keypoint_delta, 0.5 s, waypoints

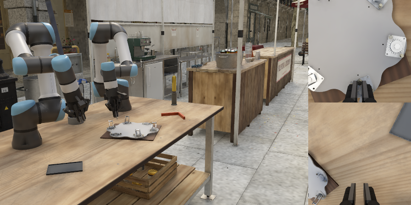R -345 382 1382, 16 94 30, -79 31 -53, 12. L -232 463 1743, 13 99 -8, -53 0 -85, 6. Camera 576, 0 23 97, 100 2 0

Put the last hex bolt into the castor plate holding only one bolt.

R501457504455524442472506422 L507516591532497521505497518
